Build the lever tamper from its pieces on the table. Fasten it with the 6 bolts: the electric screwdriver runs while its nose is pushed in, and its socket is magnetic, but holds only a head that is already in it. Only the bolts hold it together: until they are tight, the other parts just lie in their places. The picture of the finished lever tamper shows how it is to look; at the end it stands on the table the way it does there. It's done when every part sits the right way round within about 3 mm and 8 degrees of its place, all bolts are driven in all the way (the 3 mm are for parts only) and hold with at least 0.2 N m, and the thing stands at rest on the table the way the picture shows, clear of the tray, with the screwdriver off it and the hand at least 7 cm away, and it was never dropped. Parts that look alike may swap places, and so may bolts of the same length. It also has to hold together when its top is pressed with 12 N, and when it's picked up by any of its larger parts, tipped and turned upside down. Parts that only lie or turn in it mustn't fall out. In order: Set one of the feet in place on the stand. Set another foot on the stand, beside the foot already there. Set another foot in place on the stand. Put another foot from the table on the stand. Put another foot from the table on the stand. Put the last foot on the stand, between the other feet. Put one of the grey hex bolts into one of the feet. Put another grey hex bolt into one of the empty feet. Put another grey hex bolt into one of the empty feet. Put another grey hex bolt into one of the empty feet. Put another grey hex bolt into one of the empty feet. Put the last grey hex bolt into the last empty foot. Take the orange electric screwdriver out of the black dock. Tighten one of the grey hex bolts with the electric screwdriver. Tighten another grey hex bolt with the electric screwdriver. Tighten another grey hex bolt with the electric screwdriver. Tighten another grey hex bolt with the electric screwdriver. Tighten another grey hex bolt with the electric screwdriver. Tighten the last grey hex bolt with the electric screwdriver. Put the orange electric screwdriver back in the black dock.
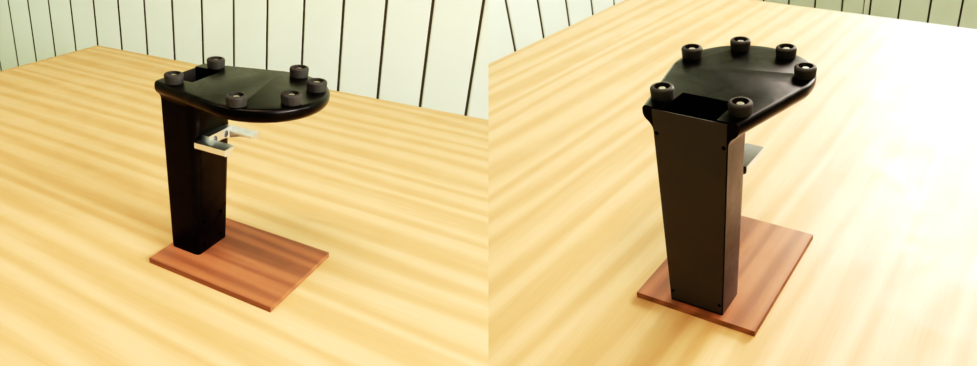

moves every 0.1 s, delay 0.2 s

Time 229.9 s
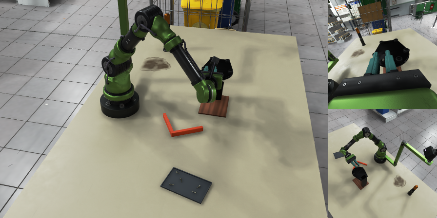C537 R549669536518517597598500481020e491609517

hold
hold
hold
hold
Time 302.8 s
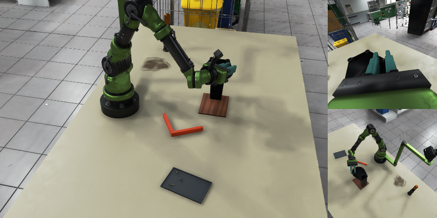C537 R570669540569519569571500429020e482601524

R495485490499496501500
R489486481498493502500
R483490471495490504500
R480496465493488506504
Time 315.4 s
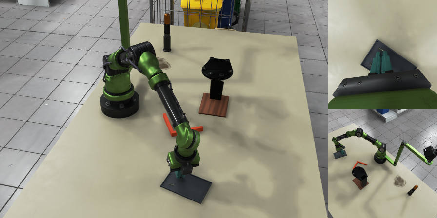C537 R517719447493596526596500527006e485628491

R512474531512510502500
R514469535514512502500
R514467536515512502500
R514467537516511501500
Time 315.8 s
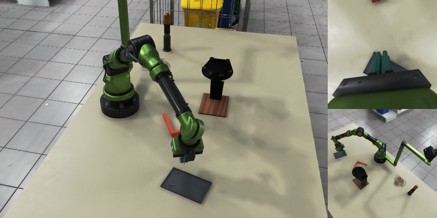C537 R522707460495591542599500513006e486623495

R515468537517510500500
R517469535518509500500
R518469535518508499500
R518470536518507499500
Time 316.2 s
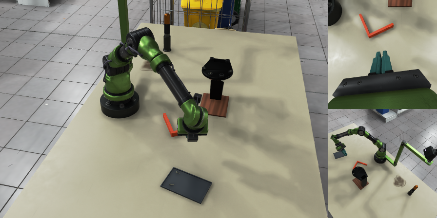C537 R528693475502578563600500497006e485619498

R518472535518507498500
R517473533518507497500
R517473534519506497500
R517473535519506497500
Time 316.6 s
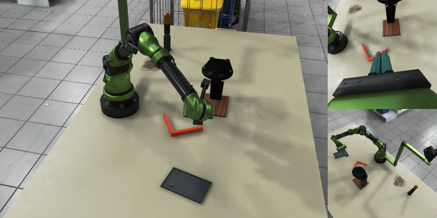C537 R536680491511558580599500486006e484617500

R518474536519506496500
R518475537519506496500
R518477537518505495500
R519480536518505495500
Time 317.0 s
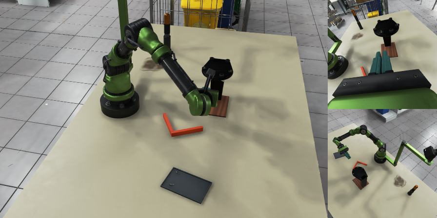C537 R543669507521532592597501477006e484614504

R520484536518506495500
R522488536517507494500
R522494534515508495500
R520501529512508496500
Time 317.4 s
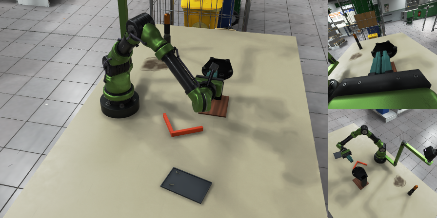C537 R552662523531505595595500469006e486612508

R516507520507507497500
R512511511503506498500
R507509504
R504505501
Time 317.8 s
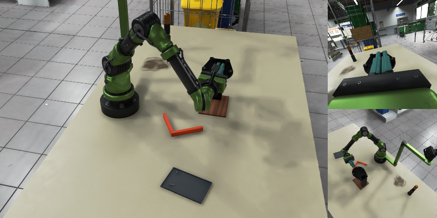C537 R559664532541492591591500459006e490613510

R502503499500500500500
hold
hold
hold
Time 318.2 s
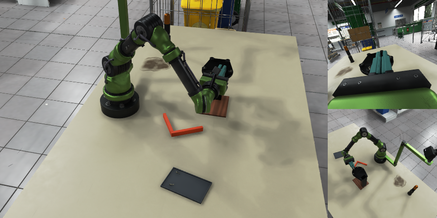C537 R560665532542492591591500458006e491614509

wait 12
R499501500
R499503501501500500500
R500503501
R500503501
R500503500
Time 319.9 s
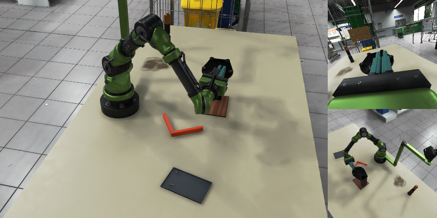C537 R560666533542491590591501458006e492614509

R500503500
hold
R500501500
R500501500
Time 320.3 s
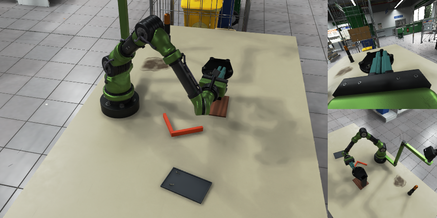C537 R560667533542491590591501458006e492615509

R500501500501500499500
R500501500504500498500
R500501500503498498500
R500501501499496500500
